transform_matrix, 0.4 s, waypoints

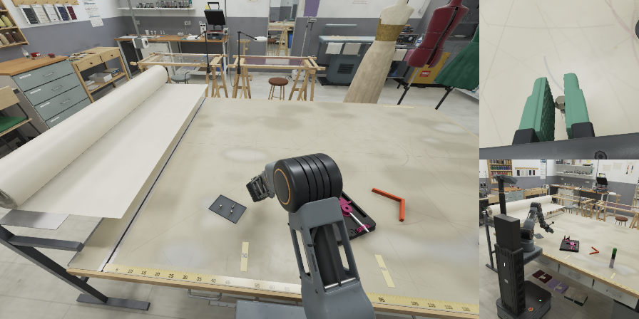R 613 97 858, 70 -27 -65, -39 -92 -4, 13. Base. Camera 25 174 1502, 76 7 -64, 9 -100 0
matrix: 0.589 -0.395 0.705 0.613 -0.287 -0.918 -0.274 0.097 0.755 -0.040 -0.654 0.858; gripper: 0.013
base: 0.000 0.000 0.000

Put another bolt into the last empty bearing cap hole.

matrix: 0.196 -0.398 0.896 0.615 -0.097 -0.917 -0.386 -0.044 0.976 -0.011 -0.219 0.889; gripper: 0.007
